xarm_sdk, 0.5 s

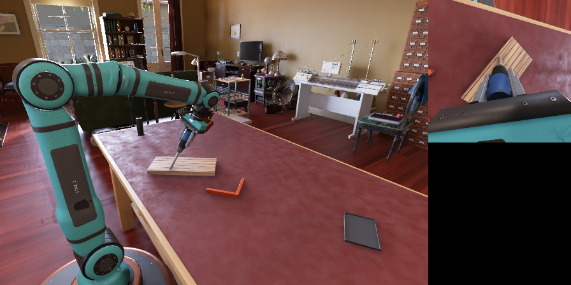R 482 -126 167, -14 44 -89, 28 88 39, 35. Base. Camera -397 -642 578, 85 36 -38, 39 -92 0
arm.set_servo_cartesian([482.4, -126.4, 167.2, 156.4, -14.2, 168.7])
arm.set_gripper_position(272)
base.move(0.0, 0.0, 0.0)

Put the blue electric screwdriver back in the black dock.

arm.set_servo_cartesian([484.3, -117.7, 185.9, 157.6, -13.5, 168.4])
arm.set_gripper_position(198)
base.move(0.1, 0.1, 0.0)
